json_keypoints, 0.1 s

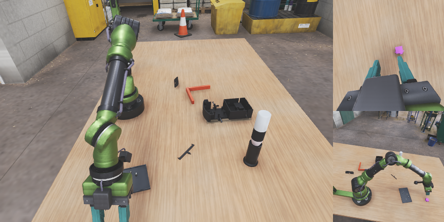R 102 -585 98, 0 -41 -91, -100 1 0, 47. Camera 260 -793 579, -7 80 -60, 100 5 -5
{"arm": {"points": [102.4, -535.2, 207.3, 135.5, -584.9, 98.0, 68.8, -584.5, 98.0]}}

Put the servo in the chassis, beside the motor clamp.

{"arm": {"points": [72.6, -552.9, 174.2, 105.5, -604.9, 65.9, 38.8, -604.1, 65.9]}}
